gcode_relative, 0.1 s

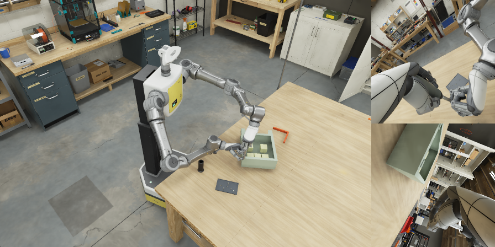R 700 -167 199, 84 -48 -26, 50 86 5, 0, tips 19 45 122, 20 57 123, 7 48 69, -11 46 61. L 700 -165 320, 5 6 -100, 6 100 6, 22, tips 15 -31 133, 27 -69 134, 7 -69 134, -11 -46 61. Base. Camera 844 -1337 1554, -32 66 -68, 91 42 -1

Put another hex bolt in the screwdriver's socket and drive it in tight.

T1 G91 G1 X-0.1 Y1.1 Z0.3
T2 G91 G1 X0.0 Y0.0 Z0.0 A0.0 B0.0 C0.0 S6.4
